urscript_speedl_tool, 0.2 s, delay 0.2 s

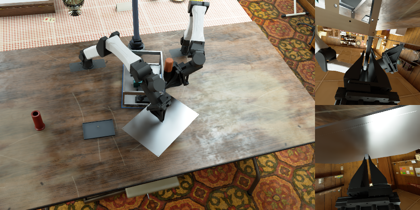R 124 1175 865, 56 68 -47, 63 2 78, 7. L 146 1145 1043, -86 27 -44, 46 -1 -89, 17. Camera 2071, 7 78 63, 100 -9 0

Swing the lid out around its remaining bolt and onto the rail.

speedl(in_tool([0.000, 0.000, 0.000, 0.00, 0.00, 0.00]), a=5) # right
rq_move(255) # right
speedl(in_tool([0.003, 0.001, 0.005, 0.04, 0.00, 0.00]), a=5) # left
rq_move(196) # left
